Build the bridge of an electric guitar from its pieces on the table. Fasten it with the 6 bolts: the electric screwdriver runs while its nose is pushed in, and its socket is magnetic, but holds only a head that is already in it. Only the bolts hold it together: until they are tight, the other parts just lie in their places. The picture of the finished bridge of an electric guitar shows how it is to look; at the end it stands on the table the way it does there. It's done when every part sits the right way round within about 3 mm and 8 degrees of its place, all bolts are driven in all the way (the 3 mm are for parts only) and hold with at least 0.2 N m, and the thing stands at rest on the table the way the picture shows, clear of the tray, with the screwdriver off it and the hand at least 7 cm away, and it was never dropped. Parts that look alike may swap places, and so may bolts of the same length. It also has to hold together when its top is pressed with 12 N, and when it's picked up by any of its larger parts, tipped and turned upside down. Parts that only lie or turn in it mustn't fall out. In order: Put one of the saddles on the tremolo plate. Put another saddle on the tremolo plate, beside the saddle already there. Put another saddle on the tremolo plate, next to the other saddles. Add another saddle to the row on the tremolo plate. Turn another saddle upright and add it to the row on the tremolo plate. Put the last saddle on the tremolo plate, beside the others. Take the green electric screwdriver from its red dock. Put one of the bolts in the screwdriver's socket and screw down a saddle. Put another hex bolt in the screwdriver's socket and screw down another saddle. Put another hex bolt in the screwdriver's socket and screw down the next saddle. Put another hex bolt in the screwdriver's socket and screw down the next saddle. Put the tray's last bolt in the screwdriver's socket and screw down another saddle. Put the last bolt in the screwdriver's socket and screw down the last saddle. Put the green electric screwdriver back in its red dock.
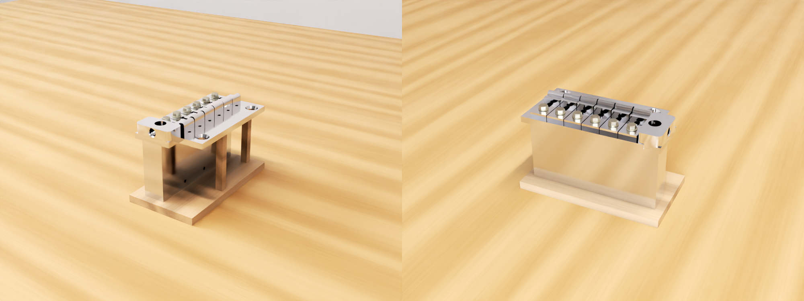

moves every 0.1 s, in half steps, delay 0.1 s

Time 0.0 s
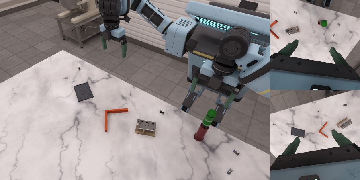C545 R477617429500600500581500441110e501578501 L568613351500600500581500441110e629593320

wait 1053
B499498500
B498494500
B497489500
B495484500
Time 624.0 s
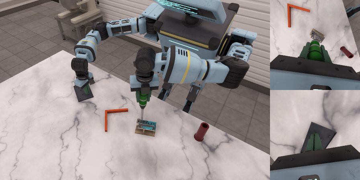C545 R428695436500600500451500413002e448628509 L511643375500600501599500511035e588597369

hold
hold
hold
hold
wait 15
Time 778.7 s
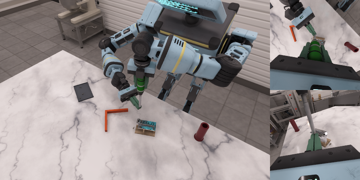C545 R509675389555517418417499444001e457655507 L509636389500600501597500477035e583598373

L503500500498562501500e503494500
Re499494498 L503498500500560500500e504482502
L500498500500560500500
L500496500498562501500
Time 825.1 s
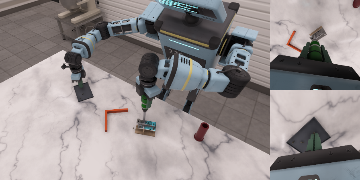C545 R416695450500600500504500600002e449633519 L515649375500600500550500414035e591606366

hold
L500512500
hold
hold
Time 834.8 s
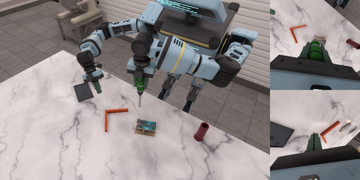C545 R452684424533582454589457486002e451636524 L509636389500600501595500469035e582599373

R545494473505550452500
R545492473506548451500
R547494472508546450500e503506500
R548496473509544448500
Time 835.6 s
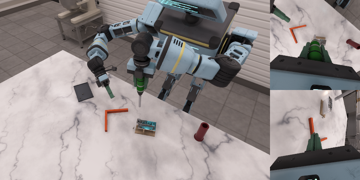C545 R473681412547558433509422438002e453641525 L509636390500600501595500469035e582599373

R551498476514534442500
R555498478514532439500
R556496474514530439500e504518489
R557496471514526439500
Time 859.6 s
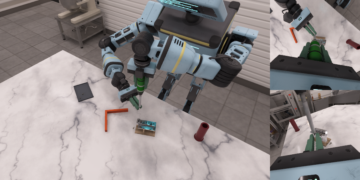C545 R509675389555518419417501444007e457654507 L509636389500600501595500470035e583598372

hold
hold
hold
hold
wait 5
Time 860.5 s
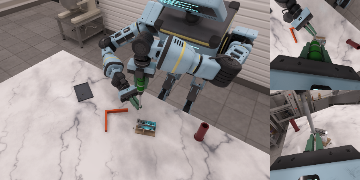C545 R509675389555518419417501444007e457654507 L509636389500600501595500470035e583598372

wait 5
R498500504
R495500507
R492502512501500502500
R487504516500500503505
R481504518495498512500 L502496496
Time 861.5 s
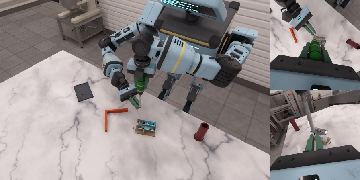C545 R508675390555518419417501444007e457653508 L509636389500600501595501470035e583598372

R474506519491494523500 L505498491
R467506520488490539500 L511502478
R461506519484486552500 L518510465
R460504517480484558500 L524512454
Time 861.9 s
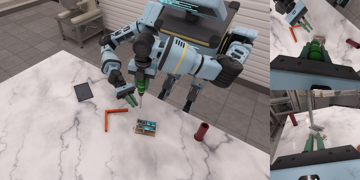C545 R503677395555523420421484441012e456652513 L510636387500600501595501470035e584599371

R457504514480480561500 L529514447
R456502516480478563500 L527516452
R456500516478476562500 L524518463
R456502516480474561500e492478509 L513518479
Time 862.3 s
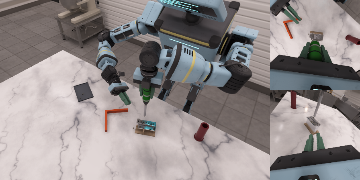C545 R494677398553536423447443437012e454647516 L516640377500600501595501470035e591601366

R456502516481472559500 L504514489
R459500516481470559500 L499508496
R460502515481468559500
R463502515483464558500
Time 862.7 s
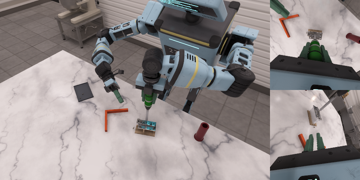C545 R484678402550548427492419441012e453644518 L518643373500600501595500469035e593603365

R463502515483462555500
R463504515483462555500
R466506515485460554500
R467504517486458553500e493482498
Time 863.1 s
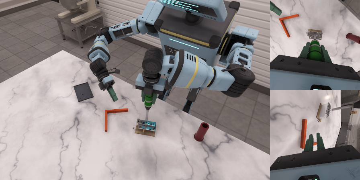C545 R476678405546559434541420457012e452641518 L518643373500600501595500470035e593603365

R467502517486456553500
R466504518486456553500
R466506518487454550500
R466506518490452547500
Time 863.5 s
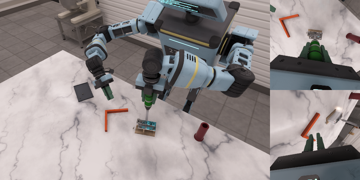C545 R469679408541570441579441485012e451638518 L518643373500600501595501470035e593604365

R467506520491450546500
R468506521491448546500
R469508523493446545500
R469508523493444542500
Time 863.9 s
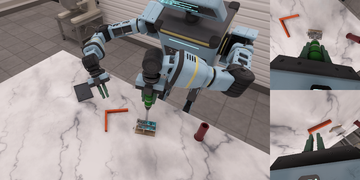C545 R462680413535579450594472522012e451637517 L518643373500600501595501470035e593604365

R468510521495444541500
R467510520493444539500e496488495
R468512521495442538500
R466514525498440535500
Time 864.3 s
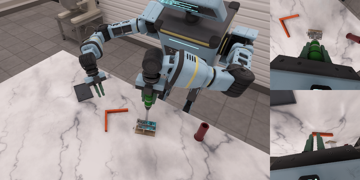C545 R455682417529587459580502560012e450635516 L518643373500600501595500470035e593604365

R465514526500440534500
R463512525500438534500
R462510526500438531500
R462510526503436529500
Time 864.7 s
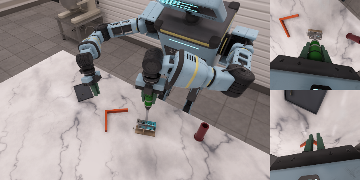C545 R448685422523592468548518586012e450634515 L518643373500600501595501470035e593604365

R462508526504436527500e498488494
R462508523503436526500
R459508526505436525500
R459512526508434522500
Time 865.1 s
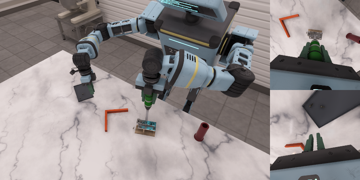C545 R440687428515597479499521598012e449633514 L518643373500600501595501470035e593603365

R459512526508434519500
R458510524510434518500
R458508524511434517500
R462510521510440512500
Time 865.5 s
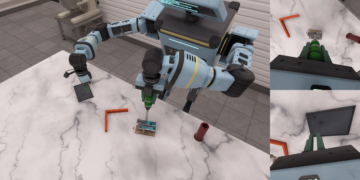C545 R429690434507599491445511583012e449632512 L518643373500600501595500470035e593604365

R468516518509450511500e498494491
R479520512506466508500
R488520507504480505500
R495516504
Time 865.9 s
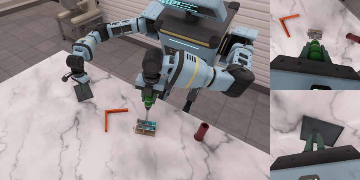C545 R423693438500600499418501557012e449631510 L518643373500600501595500470035e593604365

R500510500
R500504500500500500500
hold
R500500500
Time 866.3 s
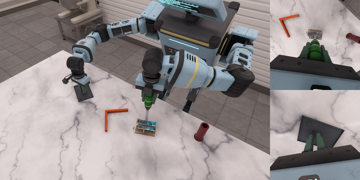C545 R422695438500600500416500554012e449632510 L518643373500600501595501470035e593604365

hold
hold
hold
hold
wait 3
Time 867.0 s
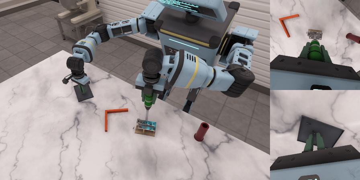C545 R422695438500600500416500554012e449632510 L518643373500600501595501470035e593604365

hold
hold
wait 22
R500502497
R502504496
